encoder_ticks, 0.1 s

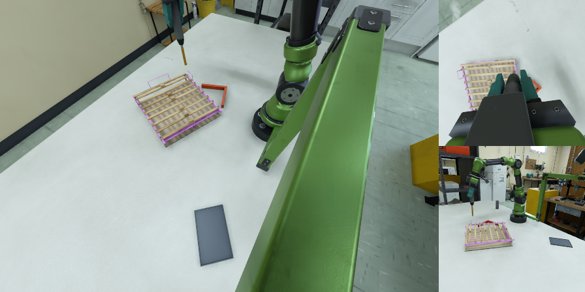R joints -9 12 -14 87 -24 75 -5, 466 -40 284, 29 -12 -95, -33 -94 2, 35. Camera 12 444 528, 23 -41 -88, -87 -49 0
1945,2190,1894,3038,1778,2896,1995,35

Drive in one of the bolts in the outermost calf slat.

1927,2237,1875,3033,1766,2865,2148,0
